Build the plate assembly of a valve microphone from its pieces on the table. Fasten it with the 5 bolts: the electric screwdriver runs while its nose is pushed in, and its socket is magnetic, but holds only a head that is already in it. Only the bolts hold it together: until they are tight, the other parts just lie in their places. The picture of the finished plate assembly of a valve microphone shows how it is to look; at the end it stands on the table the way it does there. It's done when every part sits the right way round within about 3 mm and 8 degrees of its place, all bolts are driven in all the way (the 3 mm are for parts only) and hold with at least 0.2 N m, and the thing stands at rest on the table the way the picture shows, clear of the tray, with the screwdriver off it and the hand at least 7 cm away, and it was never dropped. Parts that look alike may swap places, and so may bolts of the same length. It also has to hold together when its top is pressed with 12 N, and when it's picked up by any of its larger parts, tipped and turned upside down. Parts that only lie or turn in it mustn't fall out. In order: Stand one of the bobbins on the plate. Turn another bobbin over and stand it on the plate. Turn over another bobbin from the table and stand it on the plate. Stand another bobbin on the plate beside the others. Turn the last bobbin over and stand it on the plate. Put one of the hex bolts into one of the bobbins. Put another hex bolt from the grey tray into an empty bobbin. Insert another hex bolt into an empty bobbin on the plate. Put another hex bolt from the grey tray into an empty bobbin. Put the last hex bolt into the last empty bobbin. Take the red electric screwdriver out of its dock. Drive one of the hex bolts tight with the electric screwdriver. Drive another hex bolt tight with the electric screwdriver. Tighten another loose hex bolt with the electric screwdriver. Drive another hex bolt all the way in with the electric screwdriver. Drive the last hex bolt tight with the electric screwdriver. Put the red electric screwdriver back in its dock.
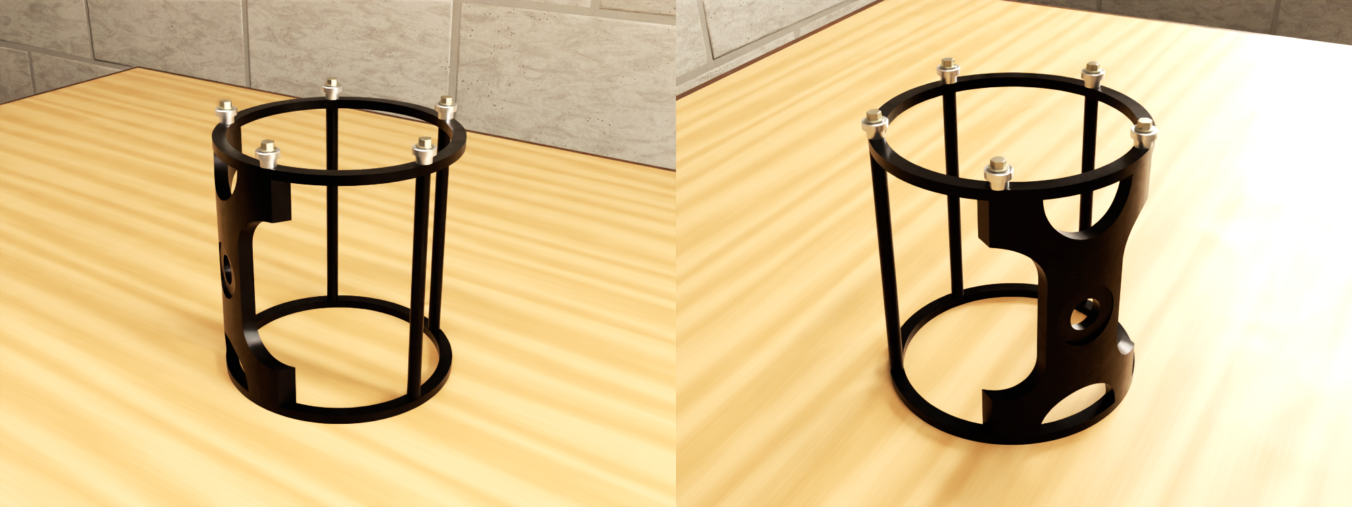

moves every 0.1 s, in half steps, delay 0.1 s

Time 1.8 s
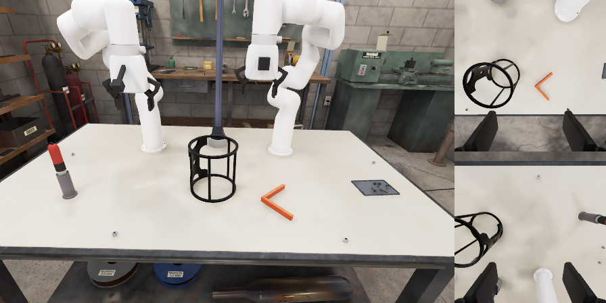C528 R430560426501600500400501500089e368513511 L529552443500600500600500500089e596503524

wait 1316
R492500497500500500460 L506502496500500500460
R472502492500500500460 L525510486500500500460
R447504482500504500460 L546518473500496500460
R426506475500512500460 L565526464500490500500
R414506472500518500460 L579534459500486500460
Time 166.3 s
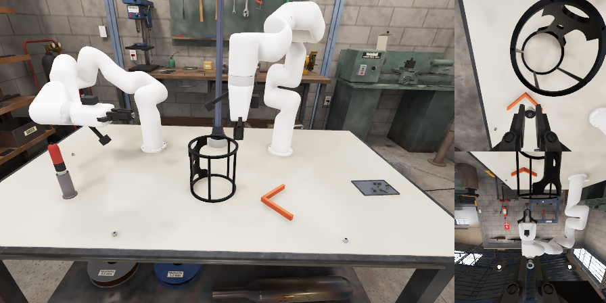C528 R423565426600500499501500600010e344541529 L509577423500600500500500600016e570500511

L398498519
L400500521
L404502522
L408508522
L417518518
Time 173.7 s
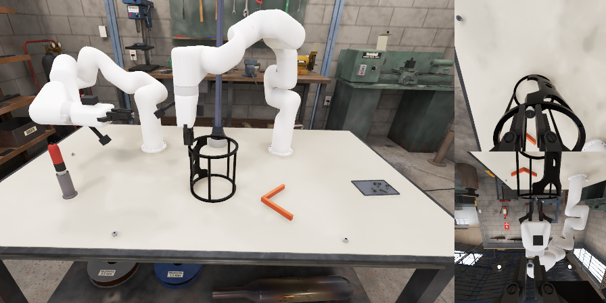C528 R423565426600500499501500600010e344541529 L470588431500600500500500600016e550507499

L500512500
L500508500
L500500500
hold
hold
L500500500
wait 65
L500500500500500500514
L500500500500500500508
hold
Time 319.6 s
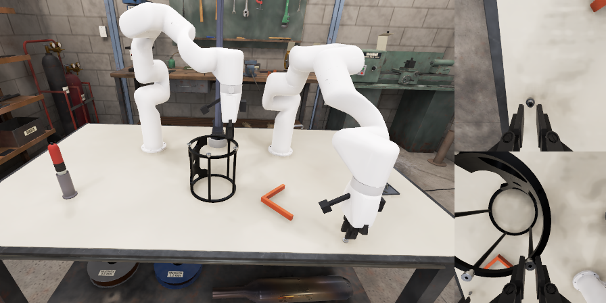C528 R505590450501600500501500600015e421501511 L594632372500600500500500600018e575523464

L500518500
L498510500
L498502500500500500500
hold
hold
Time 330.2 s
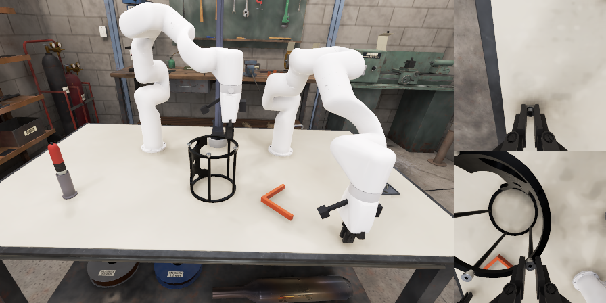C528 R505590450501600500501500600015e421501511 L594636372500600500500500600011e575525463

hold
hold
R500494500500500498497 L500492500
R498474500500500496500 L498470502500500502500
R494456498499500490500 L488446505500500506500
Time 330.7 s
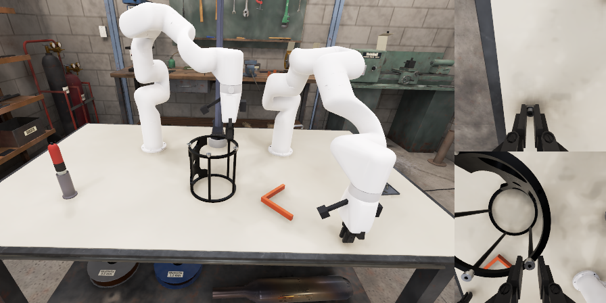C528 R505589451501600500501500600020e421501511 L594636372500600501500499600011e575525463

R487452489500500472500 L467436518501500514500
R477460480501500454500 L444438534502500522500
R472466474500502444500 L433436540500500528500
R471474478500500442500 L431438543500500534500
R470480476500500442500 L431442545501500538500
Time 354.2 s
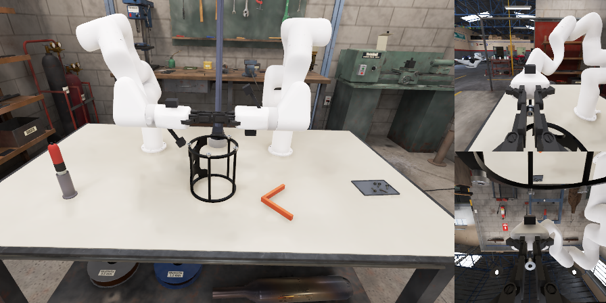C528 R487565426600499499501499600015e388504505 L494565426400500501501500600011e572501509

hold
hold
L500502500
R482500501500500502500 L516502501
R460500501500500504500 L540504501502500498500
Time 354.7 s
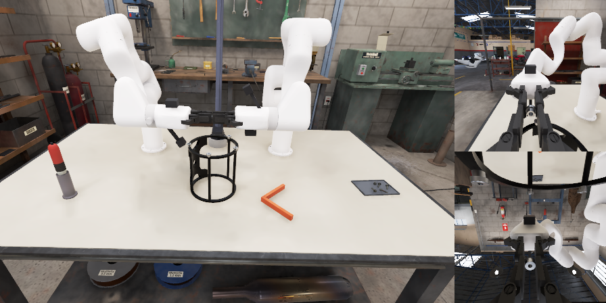C528 R487565426600499499501499600015e388504505 L494565426400500501501500600021e572501509

R448490498501500518500 L568508501507500492500
R454476501501498538500 L584518504515500485500
R470470506500498552500 L598524505519498479500
R493474520498498558500 L597528511524498476500
R508490533498500558500 L596530509526498474500
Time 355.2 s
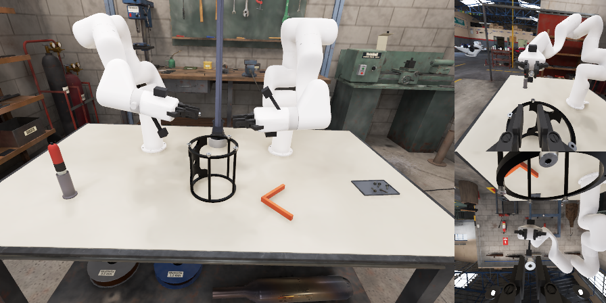C528 R476561427597524500501499600015e381506518 L513569427401510500499490599021e573500513

R507508539498502558500 L598534507526496472500
R509524543500500558500 L596532505526494472500
R509528543500500560500 L598530507528492470500
R507532541500500558500 L594530508528490468500
R507532541500498558500 L592530506528488468500
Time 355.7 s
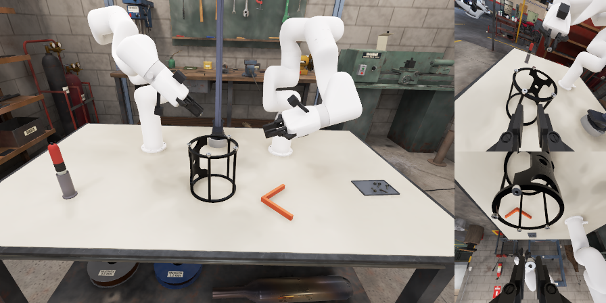C528 R478564437570571499502500600015e385505531 L540577429406535500488467594021e575500517

R505536540502498560500 L592530506528486466500
R503538540502500560500 L594530510528484466500
R503544540500500558500 L594528510526482466500
R506544536500500554500 L592528510526482466500
R506548530501500542500 L594530508527478464500
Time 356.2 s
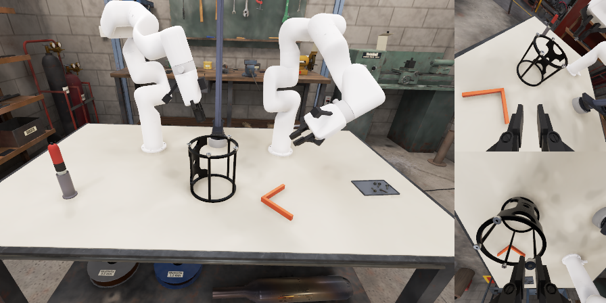C528 R479573448524597499501501600015e396502530 L565586432421561500462452579021e575500519

R504550522502498528500 L594532506522478465500
R505546514501498516500 L594534504520476465500
R503538508 L592534504520474465500
R500522502 L592534506518474465500
L594534508516474465500
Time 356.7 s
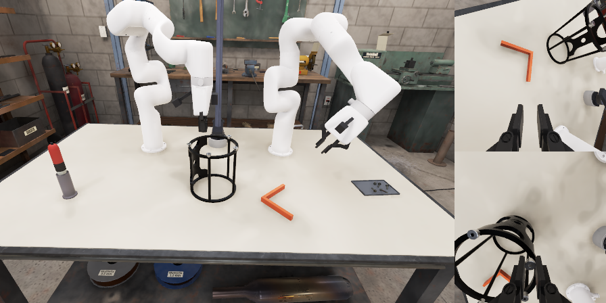C528 R480586453500600499500501600015e404500525 L590594434444583500432453556021e576500518

L594534508514472467500
R500500500 L594532508512472467500
L596534509510472469500
L598536509508472468500
L598536507506474468500
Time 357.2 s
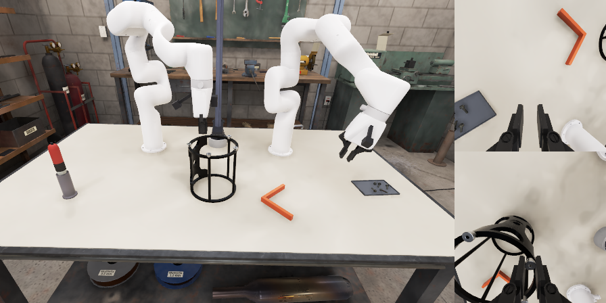C528 R480587453501600499500501600015e404500525 L616603436470595500409471530021e578500515

L598536503504474470500
L592536504502476474500
L586538506502480476500
L576540507501484480500
L556538504499490488500
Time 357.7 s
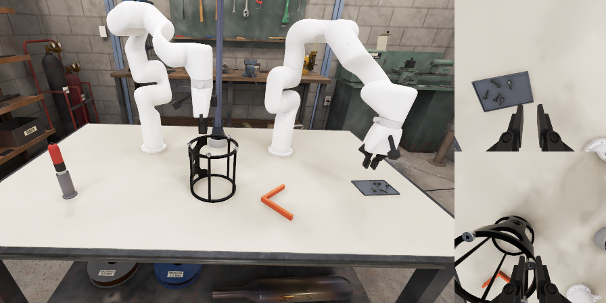C528 R480587453501600499500501600015e404500525 L642613438494600501400494507021e584501507

L538538503499494492500
L518538501
L504526496
hold
hold
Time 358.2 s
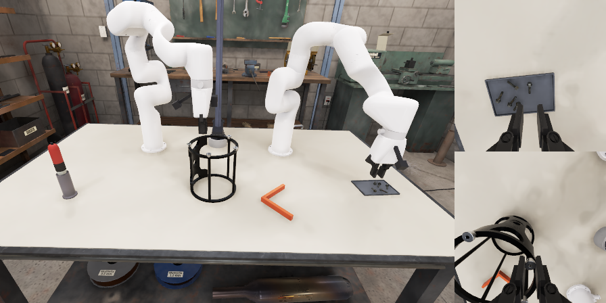C528 R480587453501600499500501600015e404500525 L651623439500600500400500502021e589504501

L498500500
hold
hold
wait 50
R500502500
R500506500
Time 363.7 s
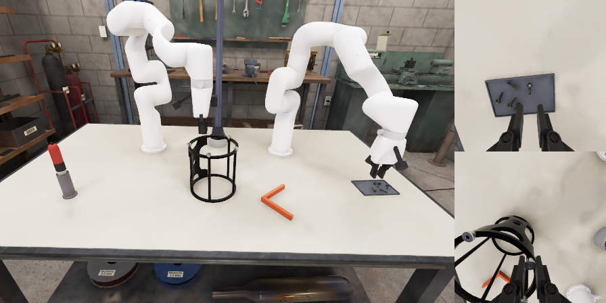C528 R480587453501600499500501600015e404500525 L651623439500600500400500502021e589504501

R500510502
R500510502
R502510502
R502510500
R500510500
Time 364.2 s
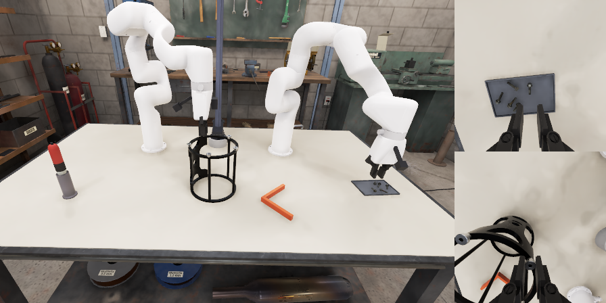C528 R480589454501600499500501600015e404500525 L651623439500600500400500502021e589504501

R500500500
R498500502
hold
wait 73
L500508500500500500489
L502522500
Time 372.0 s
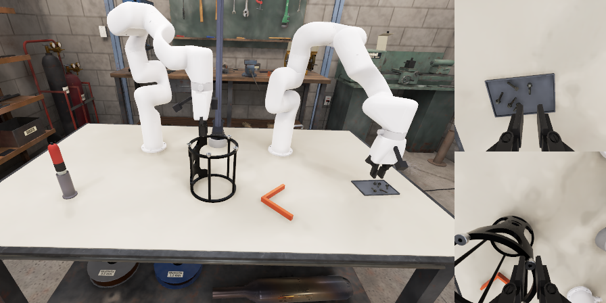C528 R480589454501600499500501600015e404500525 L651623439500600500400500502021e589504501

L500536502
L498544502
L498546500
L500542500
L502532500
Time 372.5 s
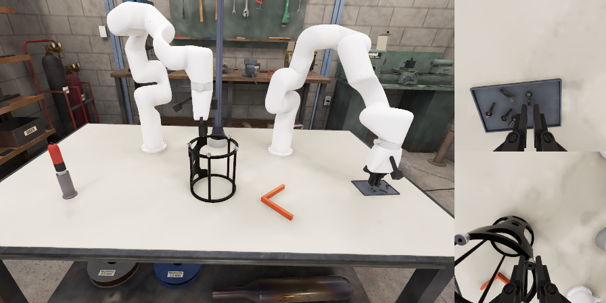C528 R480589454501600499500501600015e404500525 L651634439500600500400500502009e592506496

L502522500
L500512500
hold
L500502500
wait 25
L500504500
L500504502
hold
hold
L500504502500498500495
hold
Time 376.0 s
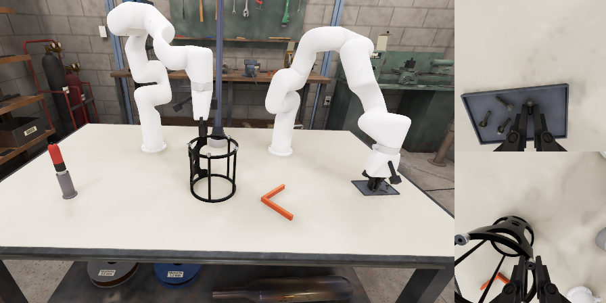C528 R480589454501600499500501600015e404500525 L651637439500600500400500502009e595508493

hold
hold
hold
hold
hold
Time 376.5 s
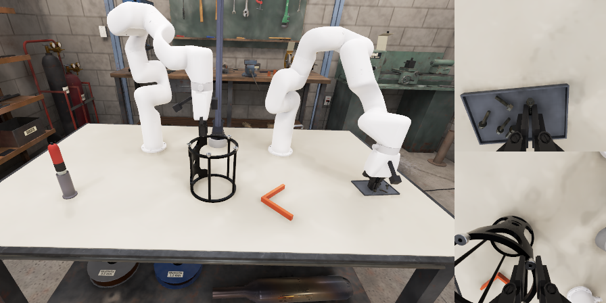C528 R480589454501600499500501600015e404500525 L651637439500600500400500501004e595508493

hold
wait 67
R500500500500500500514
R500500500500500500509
hold
hold
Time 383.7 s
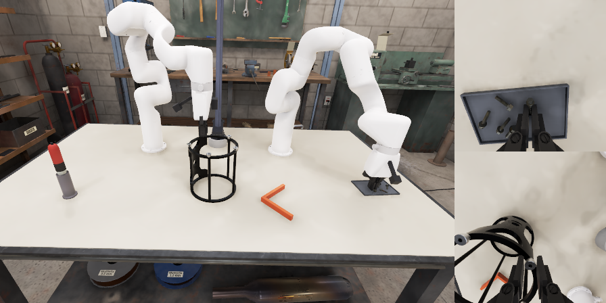C528 R480589454501600499500501600024e404500525 L651637439500600500400500501004e595508493

hold
hold
hold
R500486498500502500500 L500490502
R502466498500504500500 L498466500500502502500
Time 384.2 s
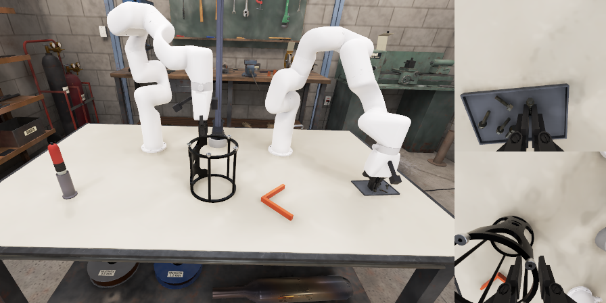C528 R480589454500600500500500600025e404500525 L651637439500600500400500501004e595508493

R504454494500516498500 L482442495500508506500
R507462492500536500500 L455430491499514512500
R509468487500550500500 L431434489499520518500
R513472485502554500500 L419440488498524522500
R511476483502556500500 L408448492498526524500
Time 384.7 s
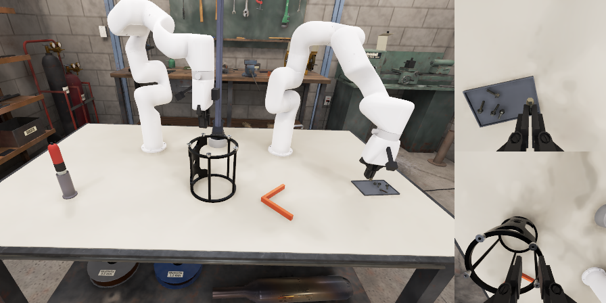C528 R482579451501600499530501595025e405500525 L640622438490600499401490513004e587503502

R513480487500554500500 L406454492496526526500
R511480485500556500500 L406458494496528530500
R511480485500556500500 L410456494494530530500
R511484485500556500500 L408458492490530529500
R511484483500554500500 L408462492488528531500
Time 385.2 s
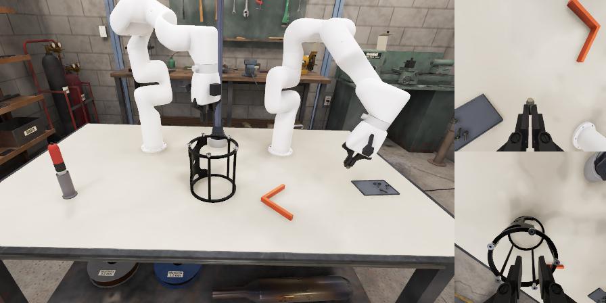C528 R485573447501600499575500566025e408500523 L615609435467594500413470539004e580501511

R511484485500554500500 L408466494488530531500
R509486485500556500500 L410468492486530531500
R513484485500556500500 L412468490484528533500
R511486485502556500500 L410466492482528533500
R511486485500554500500 L408464492480526533500
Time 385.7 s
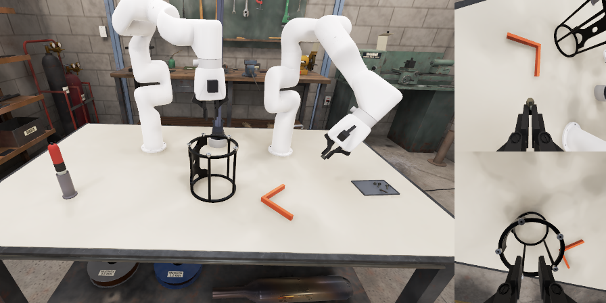C528 R488569443500600499598500519024e412500519 L591600433442581500438456565004e577500514

R513486483500554500500 L410466490478524533500
R513486485500554500500 L410466490478522533500
R511484483500556500500 L406464490476522532500
R513486483500556500500 L408464490474520530500
R513486481500558500500 L406462492474520532500
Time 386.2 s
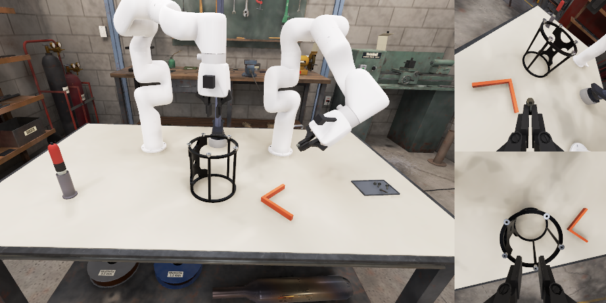C528 R491565439500600500594500467025e415500515 L566590431421562500468459585004e576500515

R513484479500556500500 L408462492474518532500
R515484479500554500500 L410466492474514530500
R515486479502552500500 L412466492472512528500
R515484479502552500500 L406464494472512528500
R516482477500540500500 L404466493474510526500
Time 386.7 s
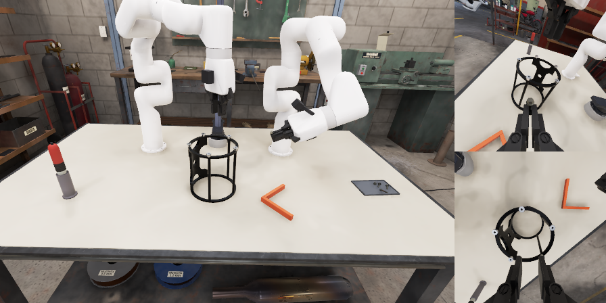C528 R496561433500600500565500424025e419501509 L541580428408539500491477597004e575500515

R520480475500526500500 L402468491476508526500
R520482475500514502500 L408472492478504525500
R516484477 L412478496481504521500
R513486485 L418484498485502515500
L428492499491500509500
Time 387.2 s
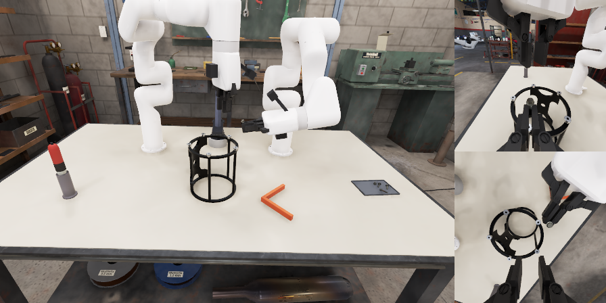C528 R500556427499600500550501413025e424504501 L516572427402518501501497600004e574500513

R502500500500500500500 L442496498496498506500
L456498499
L474498500
hold
L498500500500500500500
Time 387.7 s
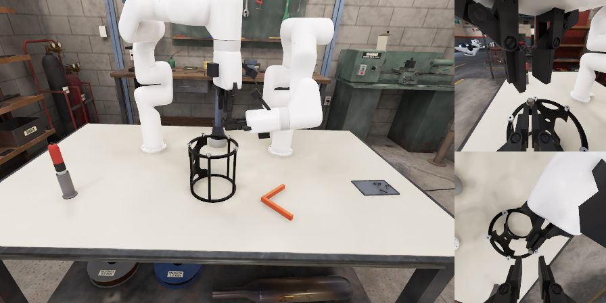C528 R501555426499600500550501413025e425504500 L504571427401515501500500600004e572500513

hold
hold
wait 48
R500500500500500500489
R500510500
R502528500
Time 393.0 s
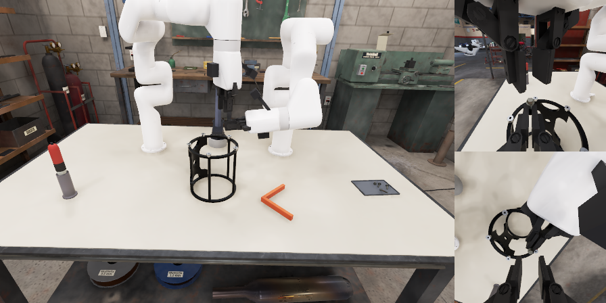C528 R501556426499600500550501413022e425504500 L504571426401515500500500600004e572500513

R504536500
R504532500
R502518500
R500508502
hold
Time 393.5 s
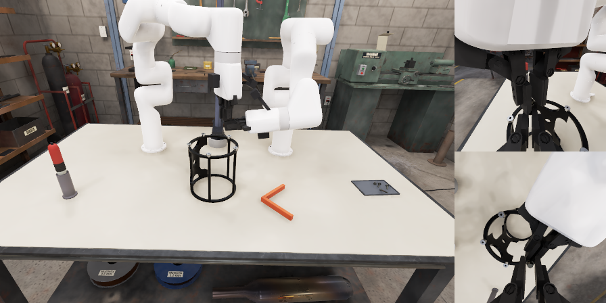C528 R501563427499600501550501413014e425504500 L504571426401515500500500600004e572500513

hold
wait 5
R500500500500500502487
hold
R502500500500500500500
hold
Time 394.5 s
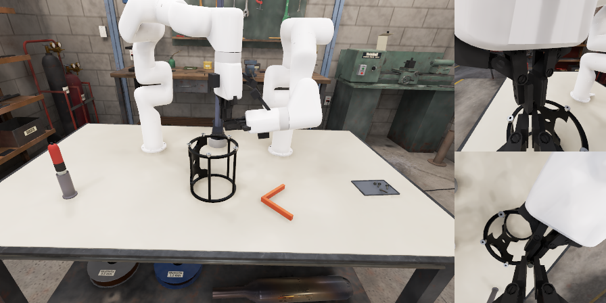C528 R501563427498600500550501413008e425504500 L504571426401515501500500600004e572500513

hold
R500500500
hold
hold
hold
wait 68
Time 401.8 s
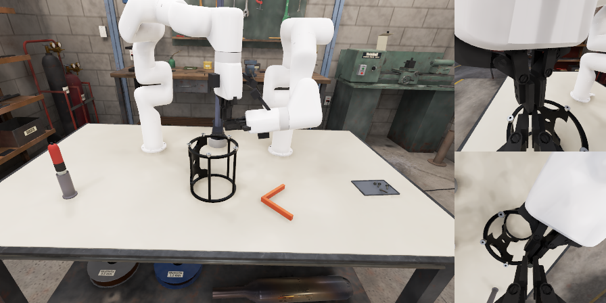C528 R501563427498600500550501413007e425504500 L504571426401515500500500600004e572500513

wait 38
L500500500500500500505
hold
hold
hold
L510500501
L532502500500500498500
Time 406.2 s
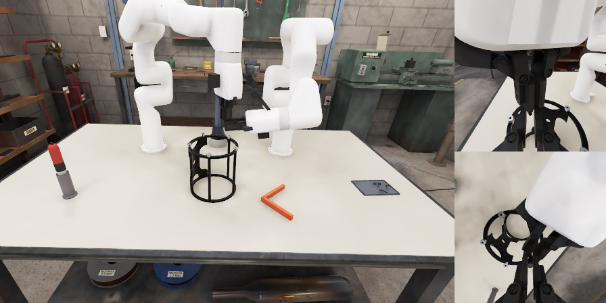C528 R501563427499600500550501413007e425504500 L504571427401515501501500600011e572500513

L556506500502498494500
L578512503509498489503
R490504501 L592518506513498485503
R468510504 L602522507515498481503
R441516506 L602526509516498477495
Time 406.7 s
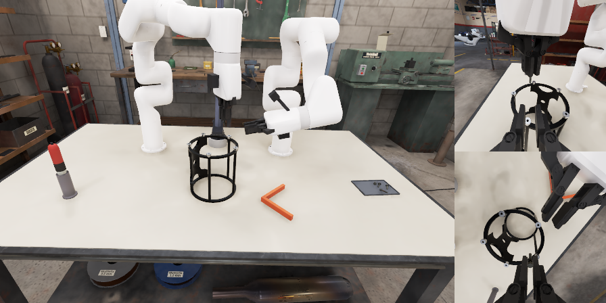C528 R500563427498600500550501413007e425504501 L523574427403524500498493600014e574500515

R417522510 L602528509518496475500
R407528514500500498500 L600528509518494473500
R405534514 L602526507518492471506
R419538511 L598526507520492471500
R437542510 L600528507520490469500
